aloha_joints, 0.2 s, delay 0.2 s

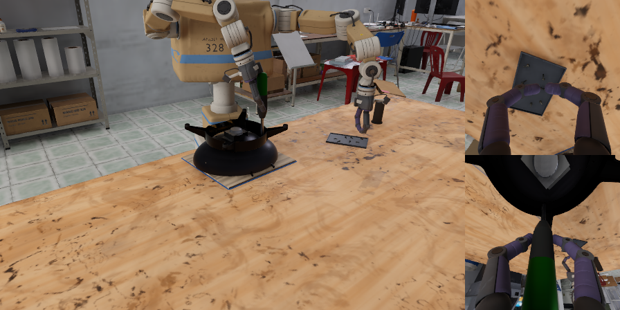R joints 111 2 -112 67 -53 25 9, 511 -12 198, 16 35 -92, -91 42 1, 25, tips 0 -21 145, 0 21 145. L joints 95 33 -117 57 -69 16 -82, 489 396 47, 1 0 -100, 95 -31 1, 6, tips 0 12 130, 0 -11 130. Torso joints 457. Base. Camera 1518 -424 542, -86 26 -43, 30 96 0
[1.660, 0.570, -2.049, 0.990, -1.205, 0.271, -1.427, 0.05, 0.000, 0.012, 0.130, 0.000, -0.011, 0.130, 1.944, 0.040, -1.949, 1.166, -0.930, 0.429, 0.165, 0.20, 0.000, -0.021, 0.145, 0.000, 0.021, 0.145, 0.457, 0.000, 0.000, 0.000]

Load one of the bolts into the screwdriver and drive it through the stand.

[1.660, 0.570, -2.049, 0.990, -1.205, 0.271, -1.427, 0.05, 0.000, 0.012, 0.130, 0.000, -0.010, 0.130, 1.943, 0.028, -1.960, 1.154, -0.942, 0.440, 0.162, 0.08, 0.000, 0.006, 0.133, 0.000, -0.017, 0.125, 0.456, 0.000, 0.000, 0.000]
